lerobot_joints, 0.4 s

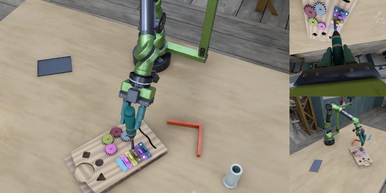R joints -2 11 21 110 -39 36 33, 464 133 203, 56 2 -83, -2 100 1, 37. Camera 936 397 993, -57 -26 -78, -42 91 0
{"j1.pos": -1.8, "j2.pos": 11.3, "j3.pos": 21.1, "j4.pos": 109.5, "j5.pos": -39.5, "j6.pos": 35.7, "j7.pos": 33.4, "grip.pos": 39}

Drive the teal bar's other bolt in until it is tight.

{"j1.pos": -7.0, "j2.pos": 12.8, "j3.pos": 18.2, "j4.pos": 108.3, "j5.pos": -47.4, "j6.pos": 39.7, "j7.pos": 45.9, "grip.pos": 0}
